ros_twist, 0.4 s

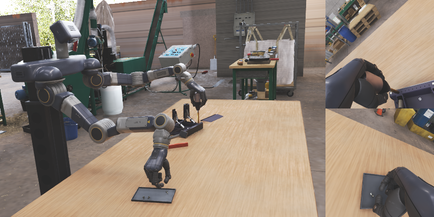R 638 -420 31, 21 0 -98, -39 -92 -9, 3, tips 18 34 106, 18 60 108, 6 44 74, -10 40 66, -21 39 59. L 671 338 162, -1 1 -100, -98 18 1, 27, tips 14 -24 124, 23 -66 125, 6 -66 125, -10 -43 56, -22 -42 51. Base. Camera 914 -1442 580, -24 94 -23, 97 23 -6

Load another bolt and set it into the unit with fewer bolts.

right_twist: {linear: {x: 0.011, y: -0.006, z: -0.024}, angular: {x: 0.01, y: -0.01, z: -0.06}}
right_gripper: {position: 0.002}
right_thumb: {thumb_x: 0.000, thumb_y: 0.000, thumb_z: 0.000}
right_index: {index_x: 0.000, index_y: 0.000, index_z: 0.000}
right_middle: {middle_x: 0.000, middle_y: 0.000, middle_z: 0.000}
right_ring: {ring_x: 0.000, ring_y: 0.000, ring_z: 0.000}
right_little: {little_x: 0.000, little_y: 0.000, little_z: 0.000}
left_twist: {linear: {x: 0.000, y: 0.000, z: 0.000}, angular: {x: 0.00, y: 0.00, z: 0.00}}
left_gripper: {position: 0.026}
left_thumb: {thumb_x: -0.005, thumb_y: 0.053, thumb_z: 0.014}
left_index: {index_x: 0.004, index_y: -0.030, index_z: 0.009}
left_middle: {middle_x: 0.001, middle_y: -0.024, middle_z: 0.008}
left_ring: {ring_x: 0.000, ring_y: 0.000, ring_z: 0.000}
left_little: {little_x: 0.000, little_y: 0.000, little_z: 0.000}
cmd_vel: {linear: {x: 0.000, y: 0.000}, angular: {z: 0.000}}
